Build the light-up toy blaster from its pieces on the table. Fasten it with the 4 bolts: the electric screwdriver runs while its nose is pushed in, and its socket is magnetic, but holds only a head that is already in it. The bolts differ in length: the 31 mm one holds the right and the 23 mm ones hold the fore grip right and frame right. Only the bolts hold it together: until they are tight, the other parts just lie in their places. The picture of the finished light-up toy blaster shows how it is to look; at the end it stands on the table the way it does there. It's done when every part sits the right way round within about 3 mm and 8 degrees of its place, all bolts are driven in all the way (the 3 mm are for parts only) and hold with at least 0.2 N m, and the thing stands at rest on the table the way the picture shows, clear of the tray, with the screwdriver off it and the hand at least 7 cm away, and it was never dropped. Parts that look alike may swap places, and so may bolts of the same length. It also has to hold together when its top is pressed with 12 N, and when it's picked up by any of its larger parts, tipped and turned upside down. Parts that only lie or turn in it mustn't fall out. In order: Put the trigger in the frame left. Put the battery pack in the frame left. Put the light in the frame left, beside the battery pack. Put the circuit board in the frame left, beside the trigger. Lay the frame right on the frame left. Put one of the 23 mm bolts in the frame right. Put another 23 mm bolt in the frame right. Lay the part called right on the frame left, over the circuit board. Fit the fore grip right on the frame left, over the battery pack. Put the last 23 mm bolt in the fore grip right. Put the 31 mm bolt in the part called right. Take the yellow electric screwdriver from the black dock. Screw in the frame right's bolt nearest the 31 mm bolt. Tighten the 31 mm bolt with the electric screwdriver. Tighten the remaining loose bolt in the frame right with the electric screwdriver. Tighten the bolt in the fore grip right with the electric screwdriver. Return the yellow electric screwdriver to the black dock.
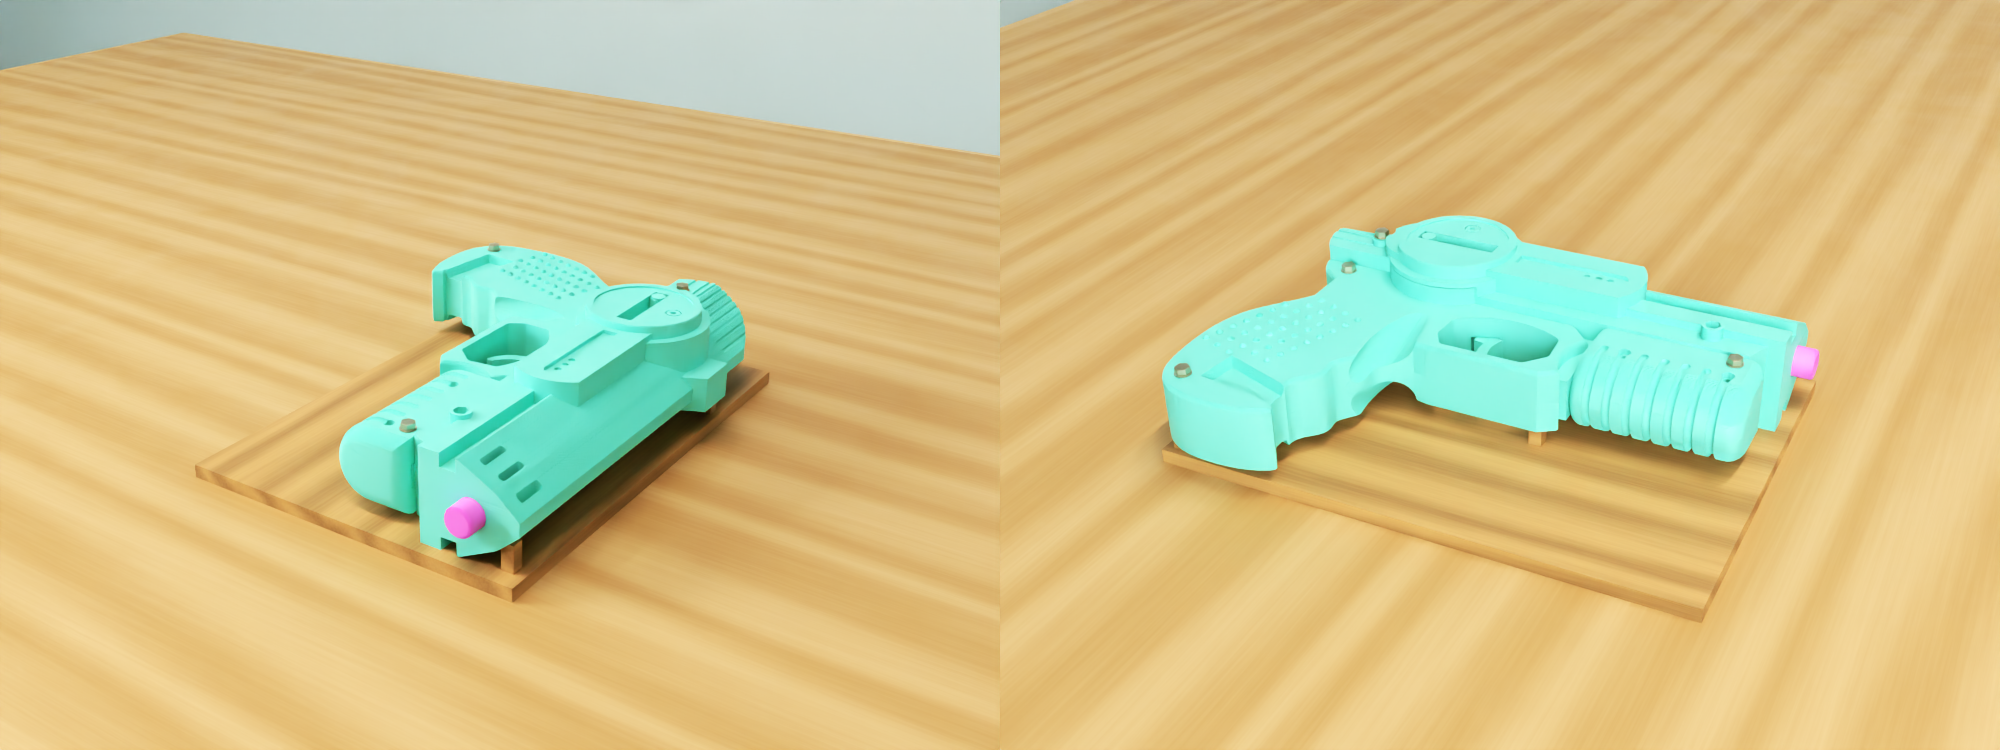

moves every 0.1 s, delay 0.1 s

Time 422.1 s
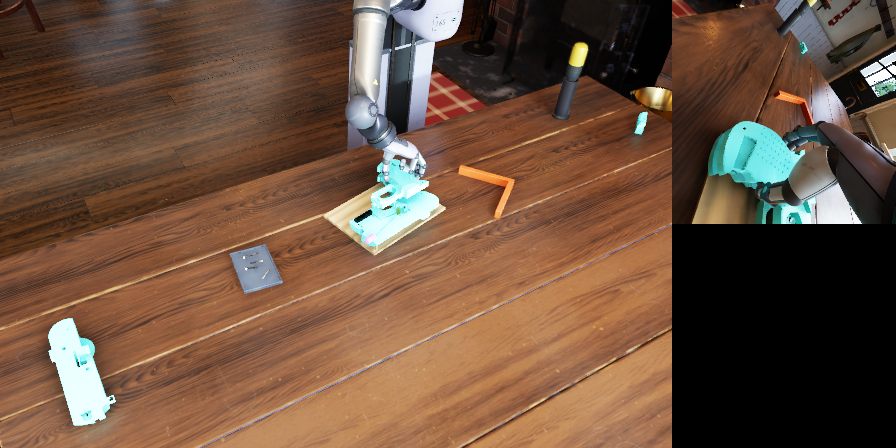C542 R541707525502600493599499517053t512508605i520573606m505574605r491536547e524614576

R502505502
R501503502
R501501501t500520498
R501500501
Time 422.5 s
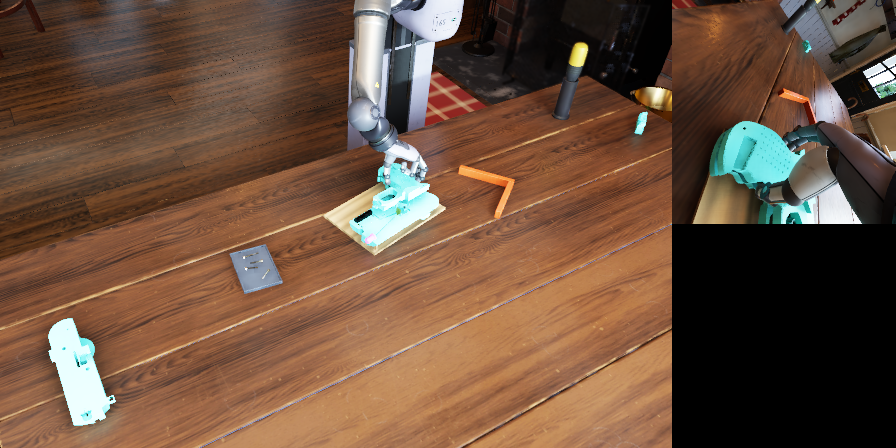C542 R541710525501600490598500518053t512508605i520573606m505574605r491536547e524614576

R502500501
R501500502
hold
R500499502
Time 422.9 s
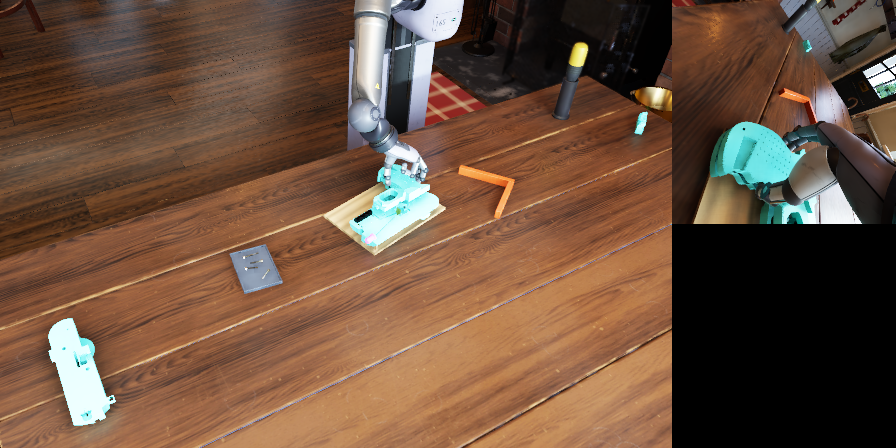C542 R542710525501600490598500518053t512508605i520573606m505574605r491536547e524614576

hold
R499499501
R499499500t501519497
hold
R500500500501500500500
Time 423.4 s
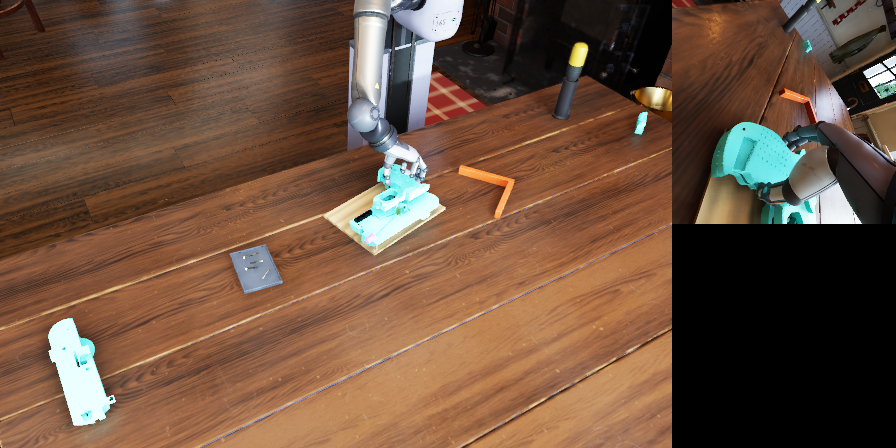C542 R541710526501600490598500518053t512508605i520573606m505574605r491536547e524614576

R501499500
hold
R502499501t501519498
R502499501
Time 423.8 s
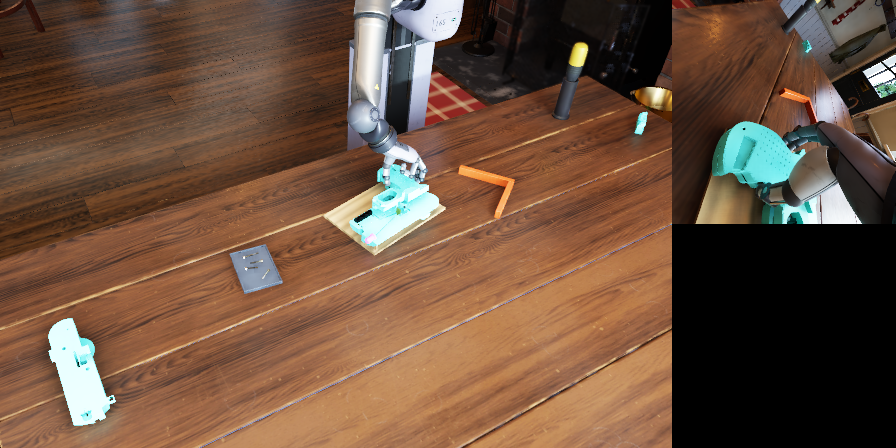C542 R541711525501600491598500518053t512508604i520573606m505574605r491536547e524615576

R502499502
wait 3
Rm500490499
Rt501520498
hold
hold
Rt501521497
hold
hold
R501500501501499500500
R500500500
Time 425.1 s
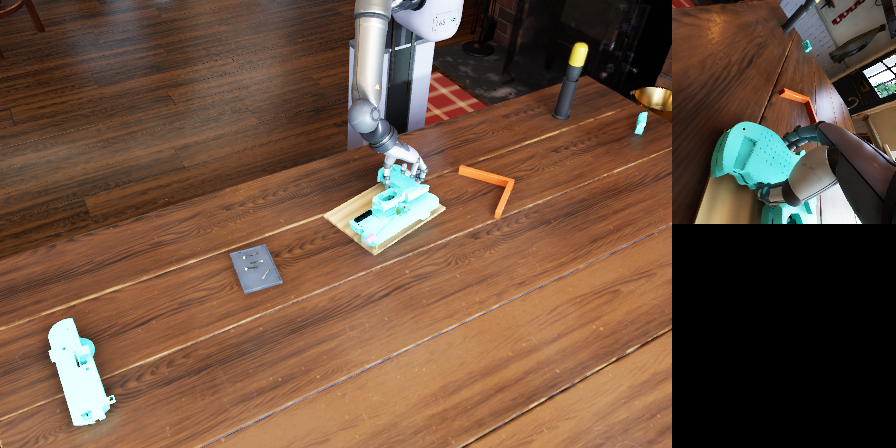C542 R541711526501600491598500517053t512507604i520572606m505573605r491536547e524615576

R500501500502500500500
R500501500502500500500
Rt500520498
R501502501502500500500
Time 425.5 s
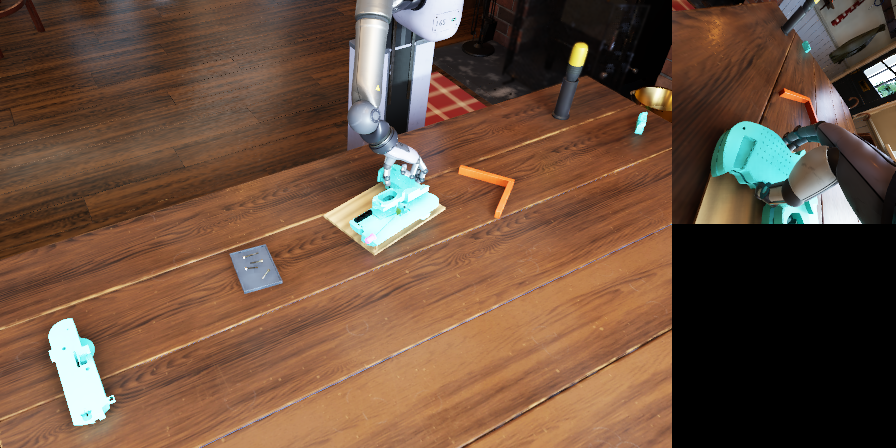C542 R541711525501600493598500518053t513508604i520573606m505573605r491536547e525616575

R501502501502500500500
R500502500502500500500
R500499500500500500500
hold
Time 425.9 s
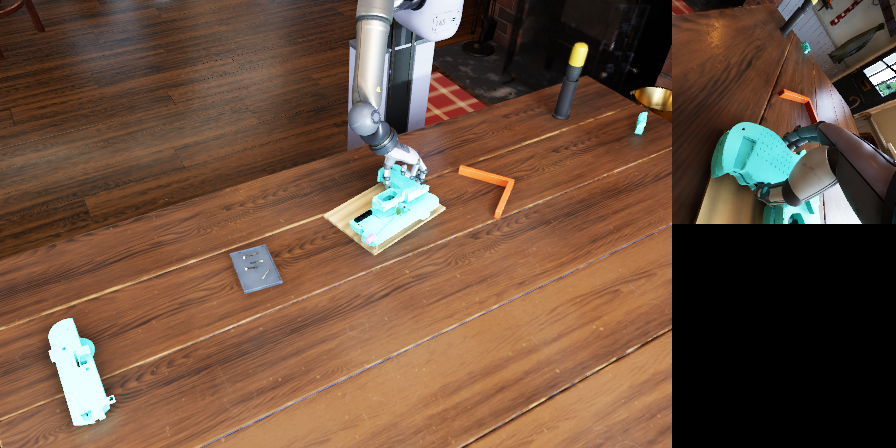C542 R541711525501600495598500517053t512508605i520573606m505573605r491536547e526617575

hold
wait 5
R501500501501499499500
R501500500500499499500
R501500500498499499500
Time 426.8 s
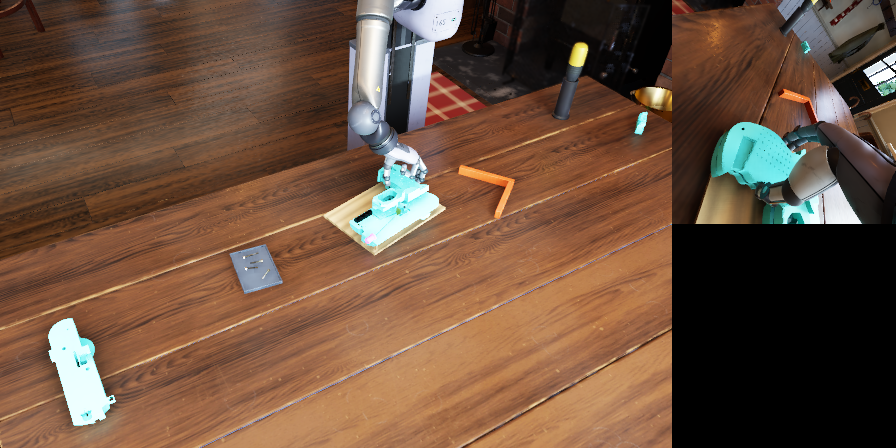C542 R541711525501600495598500518053t512508605i520573606m506573605r491536547e525616575

R502500501
R502500502t499520497
hold
R501500502
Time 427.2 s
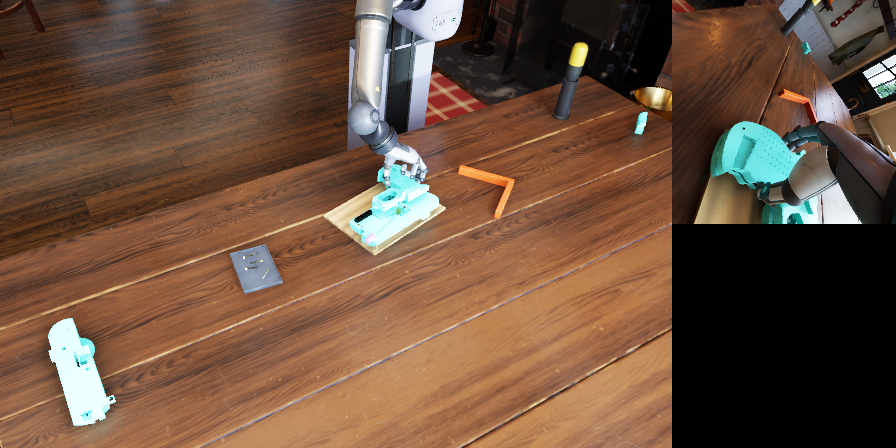C542 R541711525502600493598499518053t513507605i520573606m506573605r491536547e525616575

hold
R500500502
R500501502501500500500
hold
R500500501
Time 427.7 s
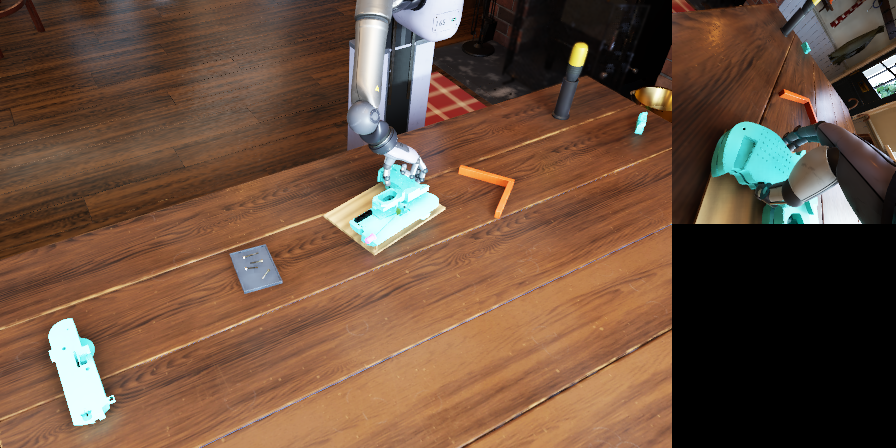C542 R541711526502600493598499518053t512508604i519573606m505573605r491536547e525616575

R499500500
R500500499
hold
R501500499
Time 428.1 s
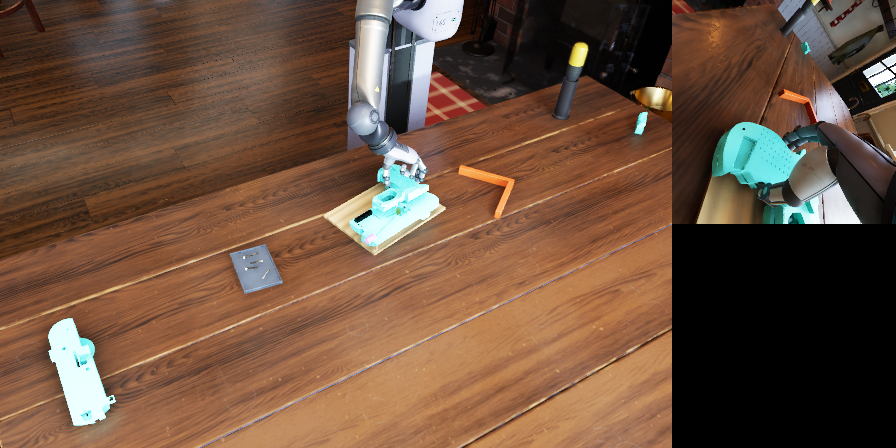C542 R541711525502600494598499518053t512508604i520573606m506573605r491536547e525616575

R501501499
hold
R502501500
hold
R502501501501500499500
hold
R502501502
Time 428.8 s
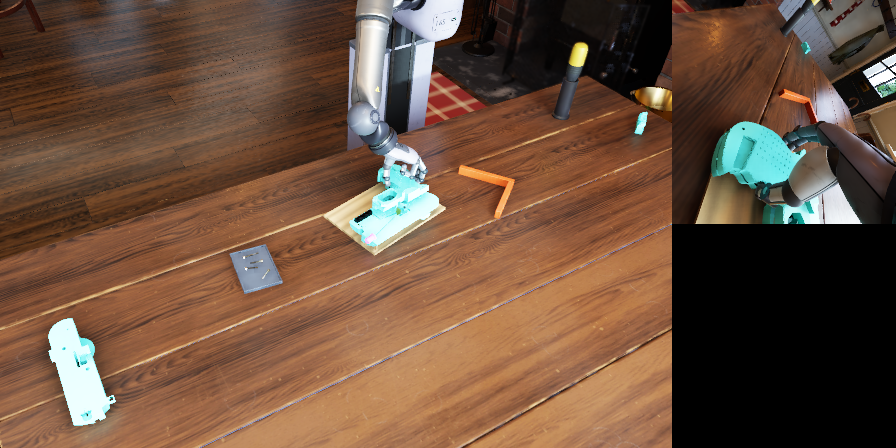C542 R541711525502600494598499518053t512508604i520573606m506573605r491536547e525616575

hold
R501501502500499500500t500520498
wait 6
R501501501
R500501500
R500502500501500500500t501521498
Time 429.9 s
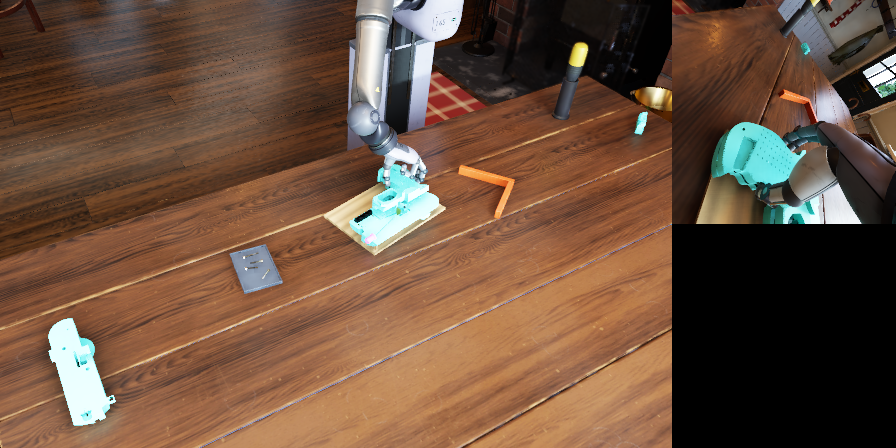C542 R541711526502600495598499518053t512507604i520572606m505573605r491536547e525616575

R500502500502500500500
R501502500
R501503500502499500500
hold
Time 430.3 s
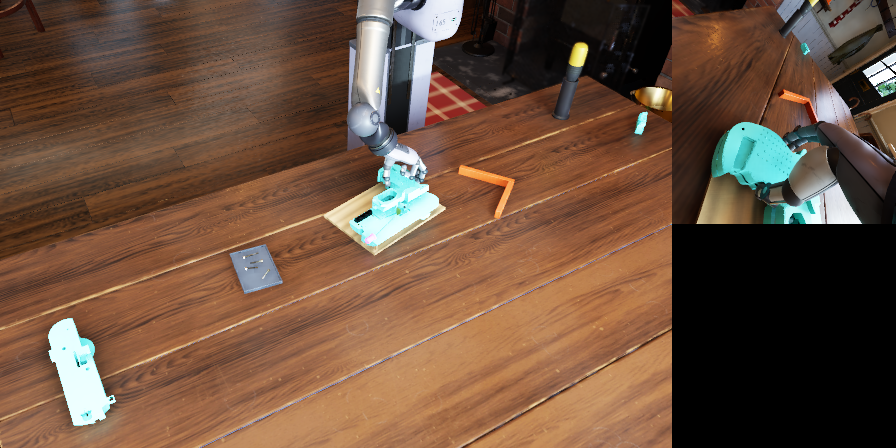C542 R541711525502600496598499518052t512508605i520573606m505573605r491536547e526617574

R501503500
R501504500501500499500
hold
R500499500500500500500m499490498
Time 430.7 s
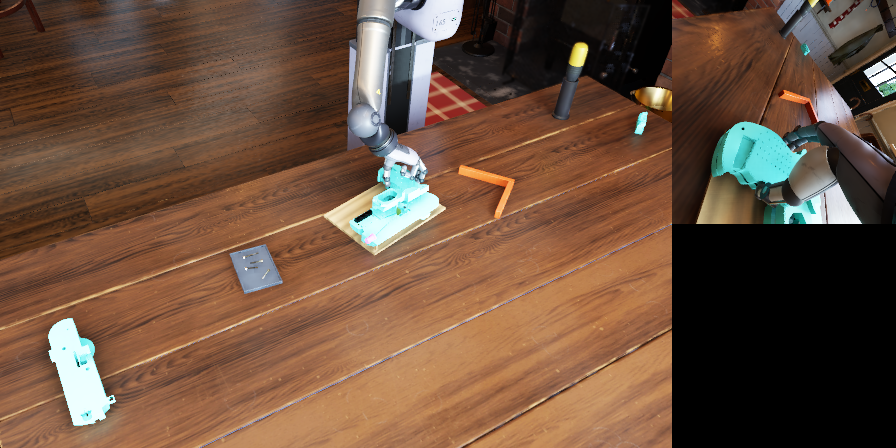C542 R541711525502600497598499518052t512508605i520573606m506573605r491536547e526618574

hold
hold
Rt500519497
hold
hold
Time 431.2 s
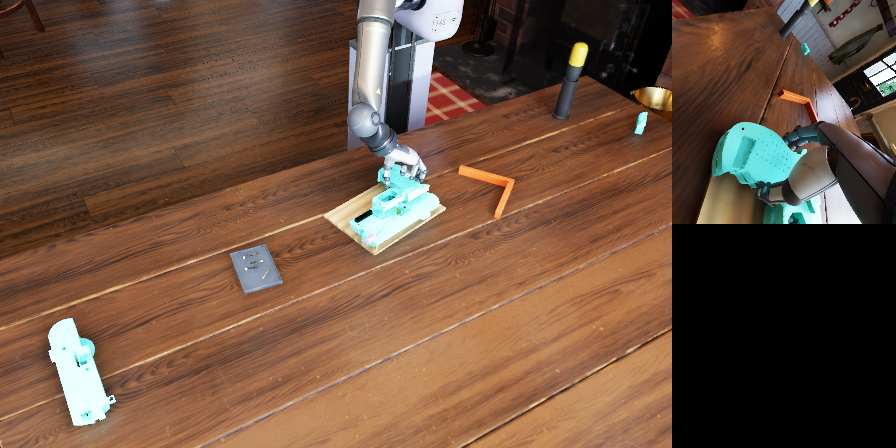C542 R541711525502600497598499518052t512508604i520573606m505573605r491536547e526618574

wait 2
R501499501500500499500
R501498501499500499500
R501495501498500499500
R501493502496500500500m500490498
R501491503495500500500
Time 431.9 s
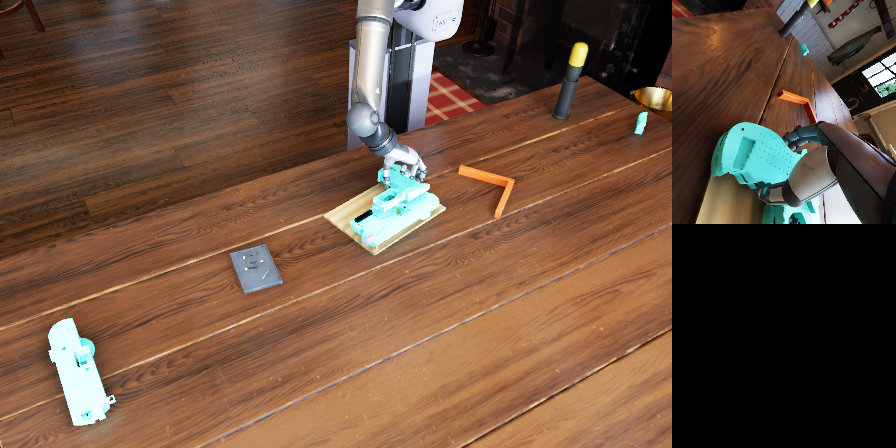C542 R541710525503600496598498518052t512508604i520573606m505573605r491536547e526617574

R501491503496500500500
R500493502497500500500
R500495501498500500500
hold
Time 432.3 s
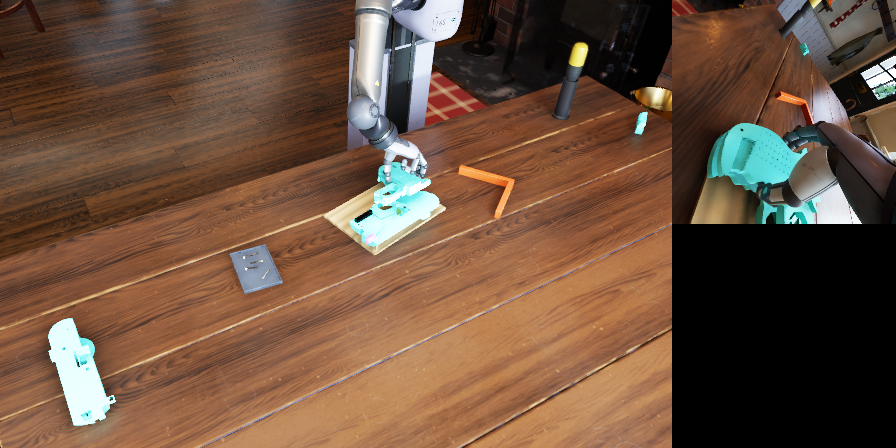C542 R541708526503600491598499518052t512508604i520573606m505573605r491536547e525613576

R501498501
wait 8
Rt501519498
hold
hold
hold
hold
hold
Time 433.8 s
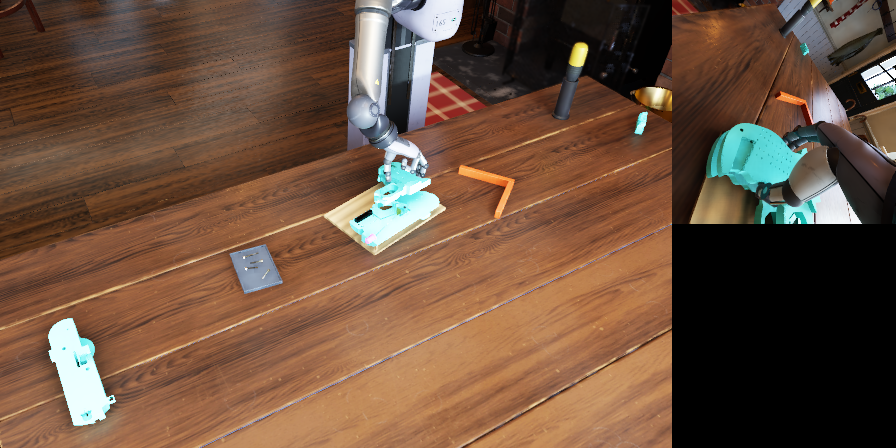C542 R542708525503600491598499518052t512508604i520573606m505573605r491536547e525613577

Rt502520498
hold
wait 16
R500501500503501501500
R500505500508501502500
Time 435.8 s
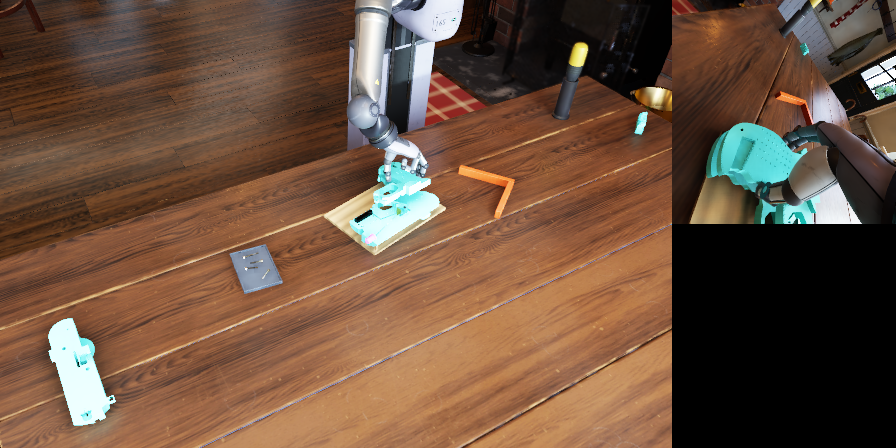C542 R542708525503600491598499518052t512508605i520573606m505573605r491536547e525613577

R501507500509501503500
R501505500506501502500t501519498
R500503500
R500501500
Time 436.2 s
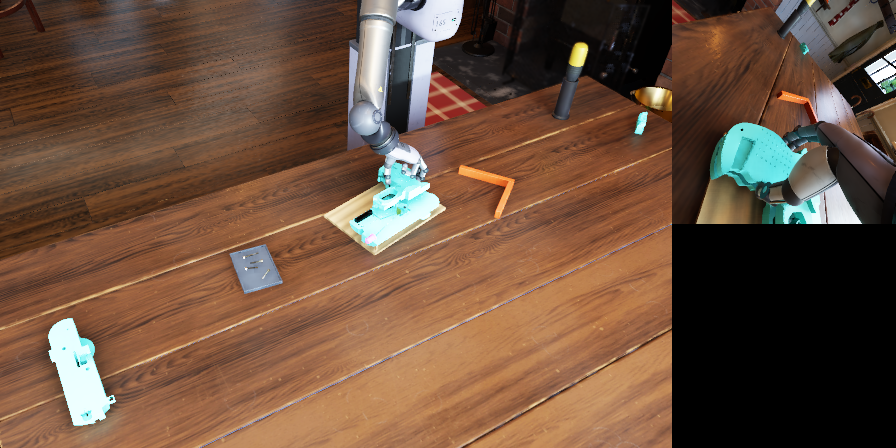C542 R541710525500600500599500517052t512508605i520573606m505573605r491536547e528617574

hold
R501500501
R501499502
R500499503
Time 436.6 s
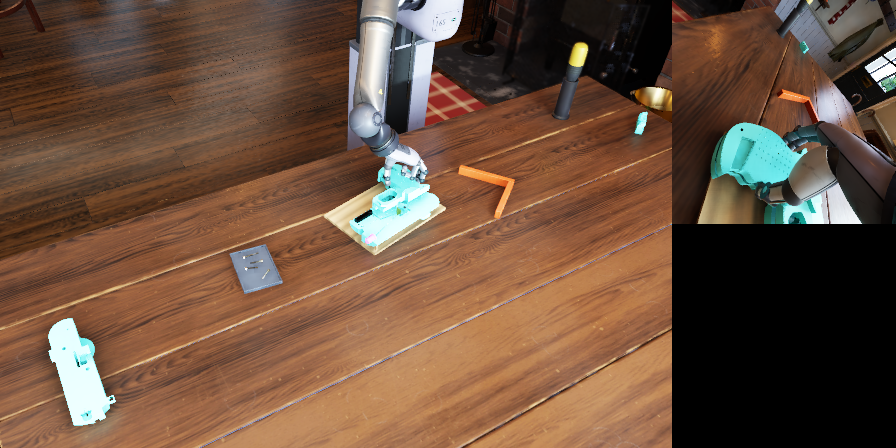C542 R541710525500600500599500516052t512508605i520573606m505573605r491536547e528618574

hold
hold
R499499501
R499500500
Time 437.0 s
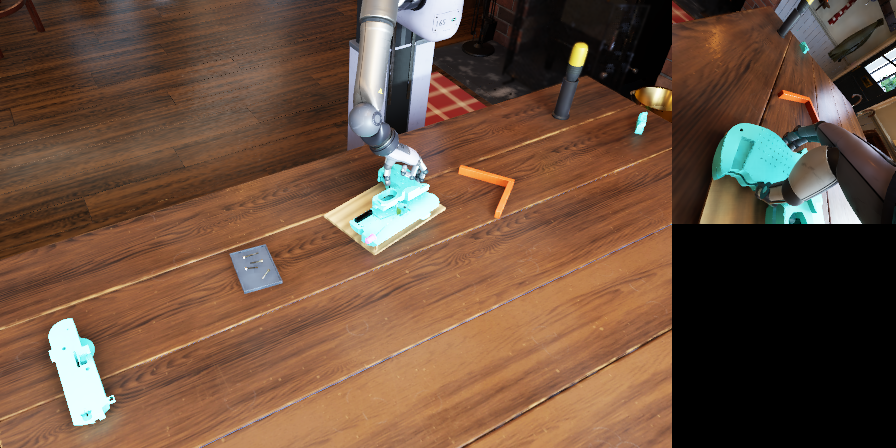C542 R541710526500600500599500516052t512508605i520573606m505573605r491536547e528617574

hold
R500500500
R501500499501500500500
hold
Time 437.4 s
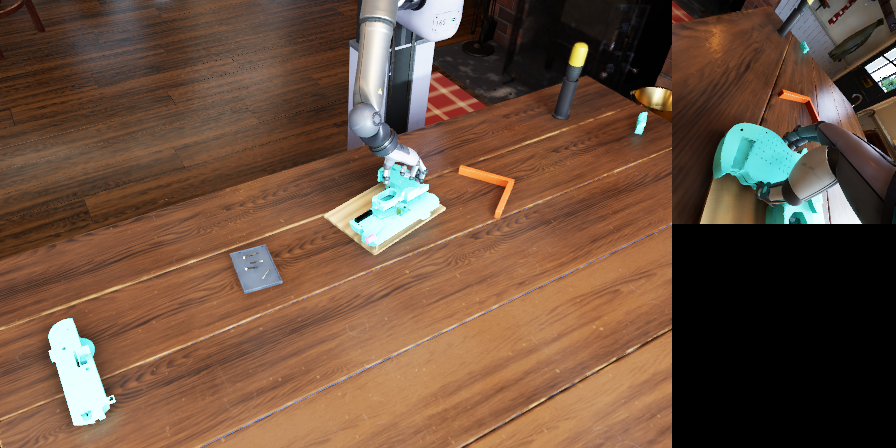C542 R541711526500600500599500516052t512508605i520573606m505573605r491536547e528618574

hold
R502499501
hold
R501500502
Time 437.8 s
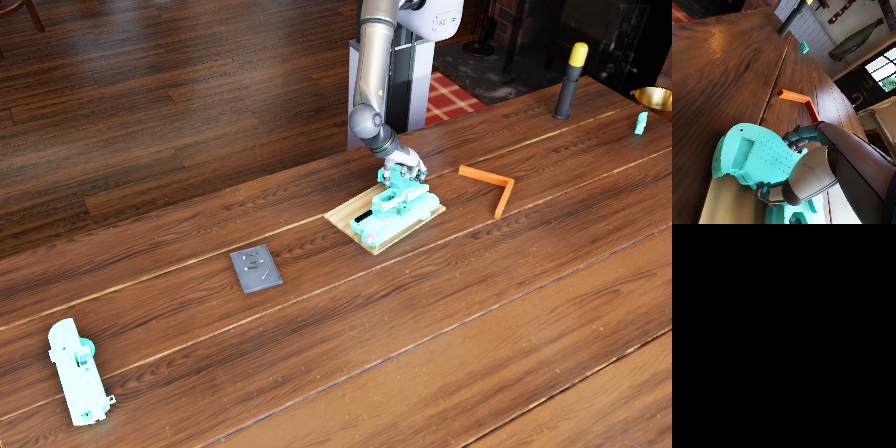C542 R541711525500600501599500516052t512508605i520573606m506573605r491536547e528618574

hold
hold
Rt501520497
hold
